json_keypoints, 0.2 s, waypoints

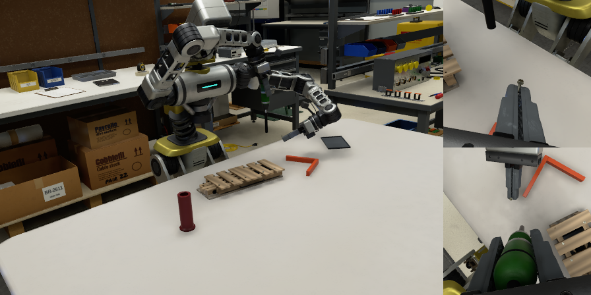R 277 150 1047, 11 24 -96, 91 -42 0, 31. L 306 221 845, -59 -66 -46, -64 73 -22, 2. Base. Camera 1396 -961 1398, -74 58 -34, 63 77 -7
{"right": {"points": [263.9, 121.5, 1163.0, 254.3, 160.6, 1047.1, 300.7, 139.2, 1047.3]}, "left": {"points": [376.4, 300.5, 900.7, 298.5, 229.3, 842.6, 312.5, 213.4, 847.4]}, "base": [0.0, 0.0, 0.000]}

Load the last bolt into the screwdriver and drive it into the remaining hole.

{"right": {"points": [263.6, 121.5, 1163.9, 258.5, 158.4, 1048.0, 295.9, 141.2, 1048.2]}, "left": {"points": [373.6, 280.9, 892.1, 291.5, 203.9, 849.1, 305.6, 190.0, 851.8]}, "base": [0.1, 0.0, 0.000]}
